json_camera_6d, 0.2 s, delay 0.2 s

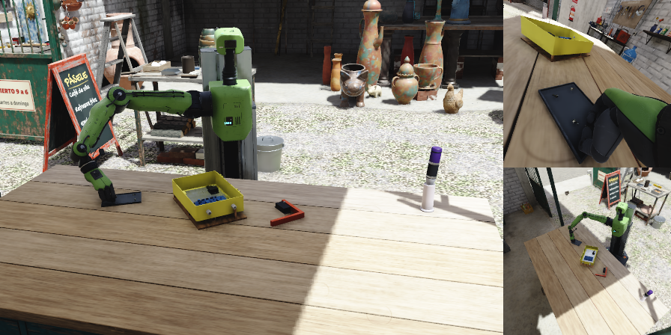R -545 131 1991, 16 88 45, 65 25 -72, 3, tips 18 34 105, 18 60 107, 6 43 74, -10 40 66. Base. Camera 1590, -3 -93 -37
{"arm": {"position": [-0.545, 0.131, 1.991], "rotation": [0.742, -0.409, 0.531, 0.650, 0.248, -0.718], "gripper": 0.003, "thumb": [0.018, 0.034, 0.105], "index": [0.018, 0.060, 0.107], "middle": [0.006, 0.043, 0.074], "ring": [-0.010, 0.040, 0.066]}, "base": [0.000, 0.000, 0.000]}

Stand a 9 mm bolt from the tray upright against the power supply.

{"arm": {"position": [-0.544, 0.135, 1.994], "rotation": [0.743, -0.410, 0.529, 0.649, 0.249, -0.719], "gripper": 0.000, "thumb": [0.018, 0.039, 0.103], "index": [0.019, 0.055, 0.105], "middle": [0.007, 0.043, 0.070], "ring": [-0.010, 0.040, 0.063]}, "base": [0.000, 0.000, 0.000]}
